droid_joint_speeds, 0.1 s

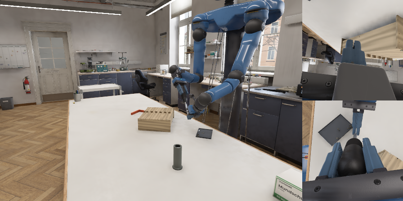R joints 1 -6 119 42 -92 104, 446 -73 259, 26 67 -70, 96 -18 19, 37. L joints -6 23 56 43 -93 66, 500 21 114, -26 -66 -70, 91 -41 6, 2. Torso joints 786. Base. Camera 1428 722 501, -63 -74 -23, -76 65 -2

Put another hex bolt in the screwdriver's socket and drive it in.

[-0.03, -0.07, 0.03, -0.05, 0.20, 0.71, 0.70, 0.00, 0.01, -0.02, 0.00, 0.00, 0.00, 1.00, 0.000, 0.000, 0.000, 0.00]
